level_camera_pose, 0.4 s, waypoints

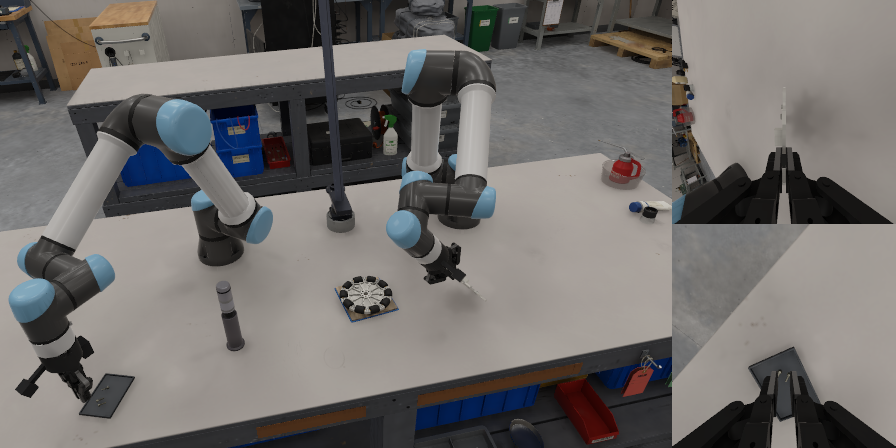R -600 882 676, 0 100 0, -83 0 56, 13. L 281 832 987, 55 77 34, -65 64 -40, 3. Camera 958, -2 56 83, 100 4 0
R350721419500600500417500556013 L570708497555577534435564460003

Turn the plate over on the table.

R350721419500600500417501556013 L569710496559572536438569462000
